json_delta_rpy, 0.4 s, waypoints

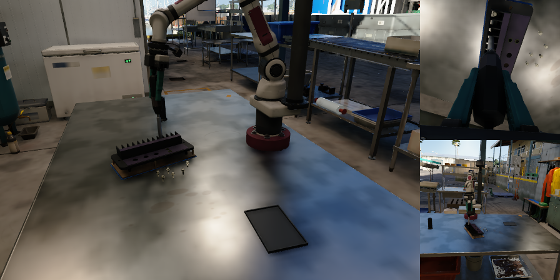R 422 -32 222, 17 7 -98, -37 93 0, 33. Camera 518 965 480, -25 -88 -40, -96 29 -2

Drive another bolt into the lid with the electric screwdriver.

{"arm": {"position": {"x": 0.2, "y": 0.3, "z": -4.9}, "rotation": {"roll": -0.1, "pitch": 0.0, "yaw": 0.0}, "grip": 0.00}}
